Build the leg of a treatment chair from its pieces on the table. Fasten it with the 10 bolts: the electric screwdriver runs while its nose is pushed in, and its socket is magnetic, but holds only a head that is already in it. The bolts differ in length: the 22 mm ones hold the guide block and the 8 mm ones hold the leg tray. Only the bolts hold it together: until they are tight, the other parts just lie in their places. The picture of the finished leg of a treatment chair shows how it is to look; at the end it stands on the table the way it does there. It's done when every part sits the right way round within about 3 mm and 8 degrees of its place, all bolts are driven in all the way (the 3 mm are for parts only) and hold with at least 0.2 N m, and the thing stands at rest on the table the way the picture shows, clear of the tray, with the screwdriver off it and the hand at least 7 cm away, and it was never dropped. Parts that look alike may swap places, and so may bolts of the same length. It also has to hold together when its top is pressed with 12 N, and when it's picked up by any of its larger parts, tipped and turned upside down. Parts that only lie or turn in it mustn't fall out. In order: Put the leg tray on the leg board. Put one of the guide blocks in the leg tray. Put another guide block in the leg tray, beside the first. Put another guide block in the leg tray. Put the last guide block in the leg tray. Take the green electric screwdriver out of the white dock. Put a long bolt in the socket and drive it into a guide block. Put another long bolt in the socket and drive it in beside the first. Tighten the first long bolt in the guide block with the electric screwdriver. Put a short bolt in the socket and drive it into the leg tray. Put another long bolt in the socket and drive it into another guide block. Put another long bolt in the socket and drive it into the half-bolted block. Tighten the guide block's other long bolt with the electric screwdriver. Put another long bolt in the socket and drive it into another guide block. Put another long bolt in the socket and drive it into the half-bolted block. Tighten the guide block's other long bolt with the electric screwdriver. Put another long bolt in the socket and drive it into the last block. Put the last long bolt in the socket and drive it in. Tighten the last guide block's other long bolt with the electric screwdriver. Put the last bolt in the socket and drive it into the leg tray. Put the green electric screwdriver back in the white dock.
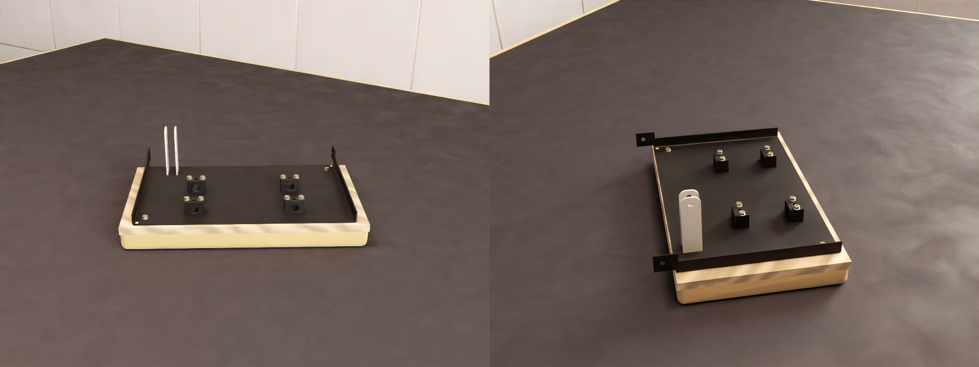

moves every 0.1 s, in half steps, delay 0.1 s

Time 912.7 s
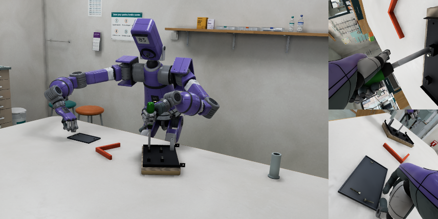C513 R382633659500600500584500446003t517533606i518560608m506543574r490540566e372576740 L489600593503533406600490500000t566405579i521469572m505472560r490475554e564597685

hold
hold
hold
hold
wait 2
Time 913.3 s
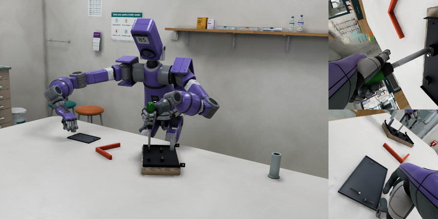C513 R382633659500600500584500446003t517533606i518560608m506543574r490540566e372576740 L489600593503533406600490500000t566405579i521469572m505472560r490475554e564597685

hold
hold
hold
hold
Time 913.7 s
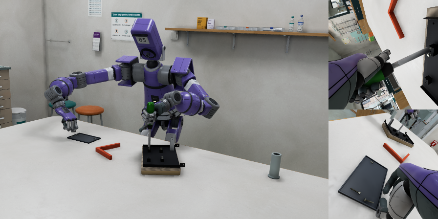C513 R382633659500600500584500446003t517533606i518560608m506543574r490540566e372576740 L489600593503533406600490500000t566405579i521469572m505472560r490475554e564597685

hold
hold
hold
hold
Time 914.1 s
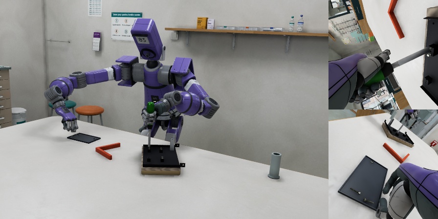C513 R382633659500600500584500446003t517533606i518560608m506543574r490540566e372576740 L489600593503533406600490500000t566405579i521469572m505472560r490475554e564597685

L500500500
L502500500
L502500498
hold
